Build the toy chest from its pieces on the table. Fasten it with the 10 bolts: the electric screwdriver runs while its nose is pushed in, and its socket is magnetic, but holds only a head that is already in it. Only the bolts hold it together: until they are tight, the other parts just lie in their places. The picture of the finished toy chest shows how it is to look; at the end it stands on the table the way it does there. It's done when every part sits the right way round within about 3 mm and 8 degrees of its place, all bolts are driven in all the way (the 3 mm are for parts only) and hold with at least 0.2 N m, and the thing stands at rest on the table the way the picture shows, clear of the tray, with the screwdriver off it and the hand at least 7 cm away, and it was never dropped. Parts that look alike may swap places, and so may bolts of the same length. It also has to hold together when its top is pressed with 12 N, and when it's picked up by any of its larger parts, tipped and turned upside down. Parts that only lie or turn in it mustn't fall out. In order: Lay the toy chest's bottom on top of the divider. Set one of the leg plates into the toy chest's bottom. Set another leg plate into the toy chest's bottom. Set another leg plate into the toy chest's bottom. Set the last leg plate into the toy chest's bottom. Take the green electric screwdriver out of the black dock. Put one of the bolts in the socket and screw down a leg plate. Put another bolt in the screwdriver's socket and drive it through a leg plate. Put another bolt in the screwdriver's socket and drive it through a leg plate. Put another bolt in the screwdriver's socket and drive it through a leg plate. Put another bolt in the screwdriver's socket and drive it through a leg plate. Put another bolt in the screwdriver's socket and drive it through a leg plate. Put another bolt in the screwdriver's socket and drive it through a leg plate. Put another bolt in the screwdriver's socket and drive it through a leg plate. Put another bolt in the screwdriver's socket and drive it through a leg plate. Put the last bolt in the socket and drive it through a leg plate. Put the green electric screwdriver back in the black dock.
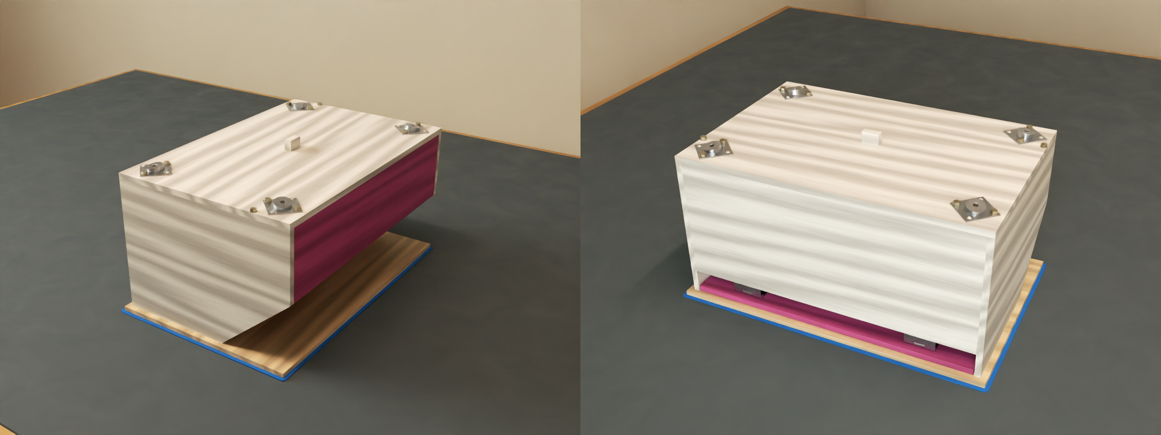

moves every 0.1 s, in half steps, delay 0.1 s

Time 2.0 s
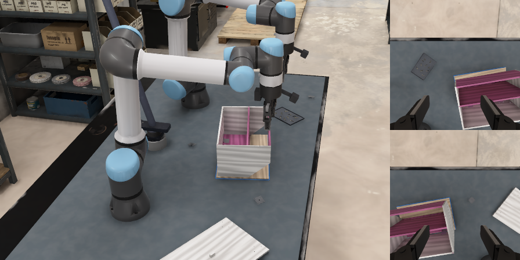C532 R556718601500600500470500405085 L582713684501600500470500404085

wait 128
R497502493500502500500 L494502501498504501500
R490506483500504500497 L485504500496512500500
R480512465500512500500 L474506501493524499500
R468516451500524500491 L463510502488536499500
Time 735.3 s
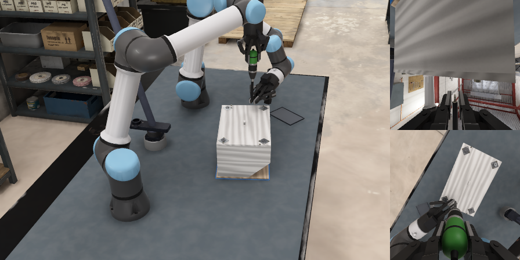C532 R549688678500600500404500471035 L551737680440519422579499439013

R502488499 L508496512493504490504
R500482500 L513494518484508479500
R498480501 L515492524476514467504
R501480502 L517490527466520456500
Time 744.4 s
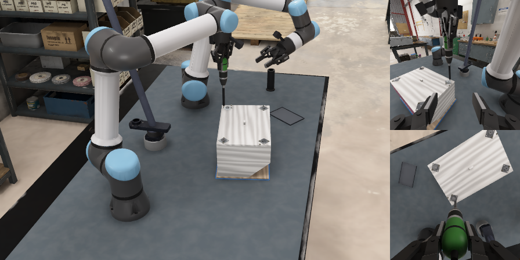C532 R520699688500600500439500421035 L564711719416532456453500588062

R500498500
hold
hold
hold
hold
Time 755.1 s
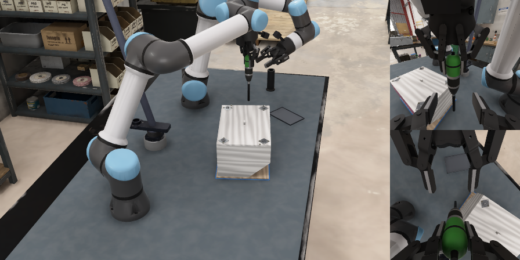C532 R550708711500600501546501411035 L564711719416532456453500589062

hold
hold
hold
hold
hold
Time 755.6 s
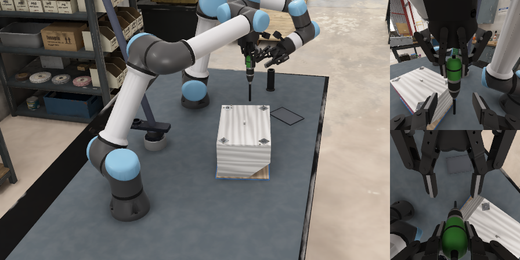C532 R551708711500600501546501411035 L564711719416532456453500588062

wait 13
L497502497
L490504493500500500495
L481508487
L475512483
L468514479
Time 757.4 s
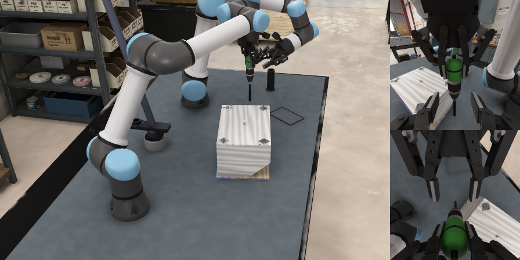C532 R551708711500600501546501411035 L561713717416532456454500589057

L465514481
L463514482
L466512483
L471510485
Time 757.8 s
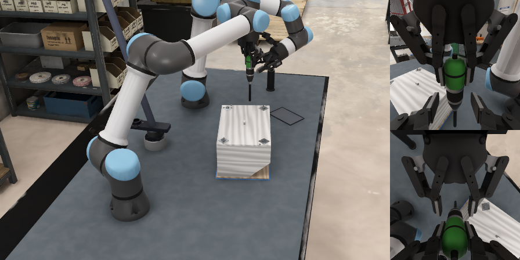C532 R551708711500600501546501411035 L554716713416531456454500589057

L477508489
L486504493
L491502495
hold
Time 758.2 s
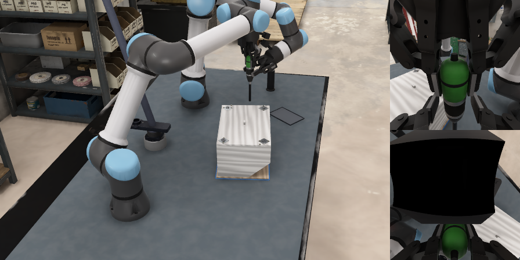C532 R551708711500600501546501411035 L549717711416532456453500589057

hold
hold
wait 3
L500500500500500500485
hold
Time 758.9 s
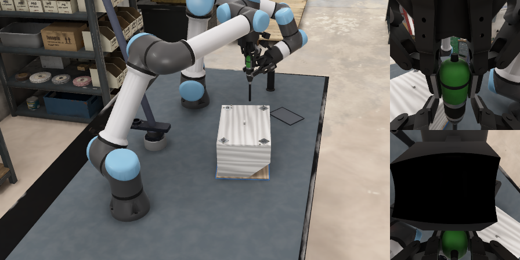C532 R551708711500600501546501411035 L549717711416532456453500588057

hold
hold
L500500500500500500460
L500500500500500500460
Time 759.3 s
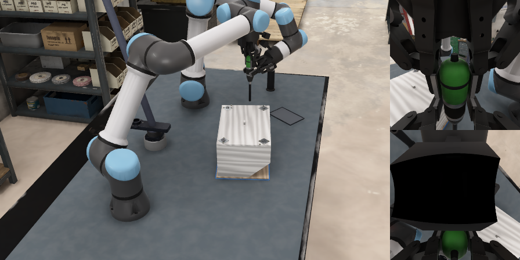C532 R550708711500600501546501411035 L549717711416532456453500588034

L500500500500500500490
L500500500500500500490
L500500500500500500490
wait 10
R500500500500500500523
hold
hold
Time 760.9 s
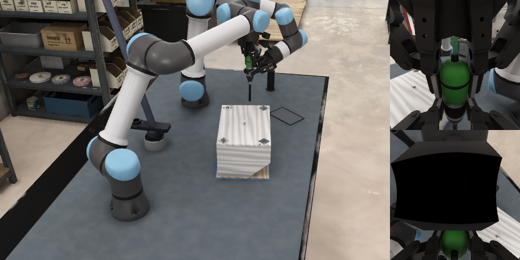C532 R551708711500600501546501411052 L549718711416532456453500588034

hold
hold
hold
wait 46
R500496500
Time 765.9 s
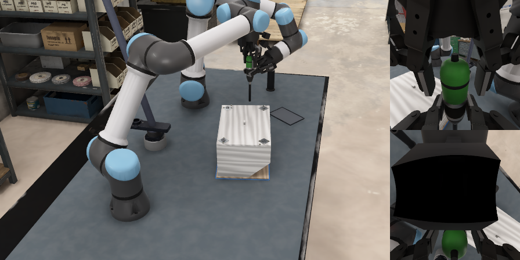C532 R551708711500600501547501411058 L549718711416532456453500588034

R500488500
R500474500
R500456500
R499442498 L502498504
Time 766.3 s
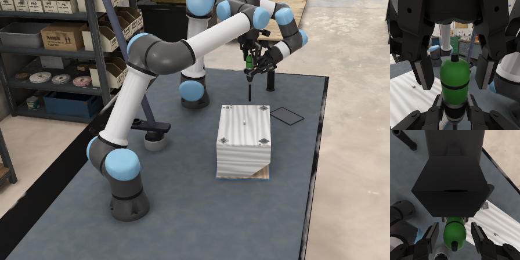C532 R550702711500600501547501411058 L549718711416532456453500588034

R499438498 L509498509
R498446496 L518498520500496500500
R494468487 L530496537500490500500
R493486475500502500504 L538496553502484499500
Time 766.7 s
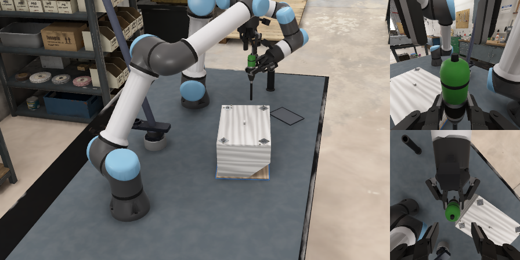C532 R550692710500600501547501411058 L553717715418532453450500587034

R486492456500506500500 L541496565503480497500
R479490437500512500500 L543494573503474497500
R474490420500518500500 L540490576502472499500
R471492410500522500500 L537488580502470499500
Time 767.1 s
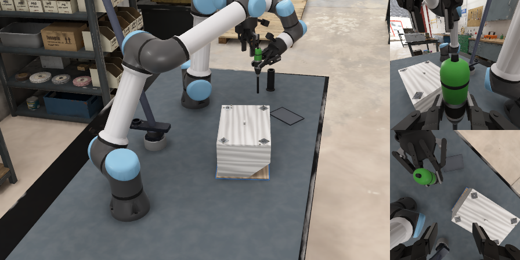C532 R546690697500600502539501408062 L562716730429534439435500576034

R471494401500524500500 L536488587501470497500
R471496399498526501503 L535490590501470497500
R470498402498528501500 L532490589502470499500
R470498402497528499505 L532490587502470499500
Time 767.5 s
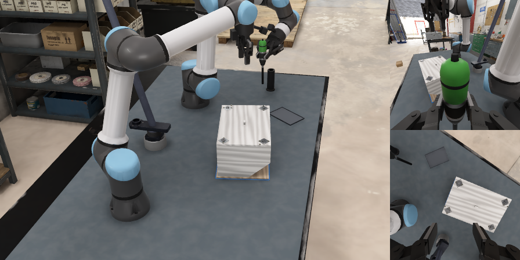C532 R539689676500600502520502402065 L569714750445536424419500558034

R470500402497528499500 L531488585500470500500
R467502401498528501500 L531488585498470501500
R467502401498528501500 L530490583498470501500
R466502399498528501504 L528492584498468501500
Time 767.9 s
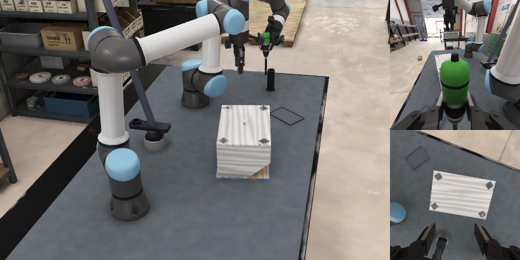C532 R532690654500600502499502400068 L576712768464535413408501538034

R466502399498528501500 L529494586498468501500
R466504399498528501503 L530498588498470501500
R469506400498528501500 L529504586496472502500
R470506397497528499500 L527508582496474502500
